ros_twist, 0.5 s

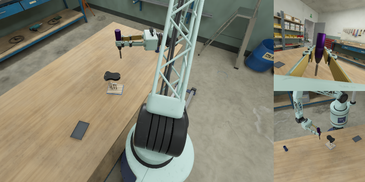R 507 -409 353, 81 59 -1, 59 -81 0, 35. Base. Camera 19 148 825, 31 -49 -82, -84 -54 0

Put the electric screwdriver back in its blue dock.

twist: {linear: {x: -0.035, y: -0.216, z: -0.012}, angular: {x: 0.01, y: -0.01, z: -0.56}}
gripper: {position: 0.024}
cmd_vel: {linear: {x: 0.000, y: 0.000}, angular: {z: 0.000}}
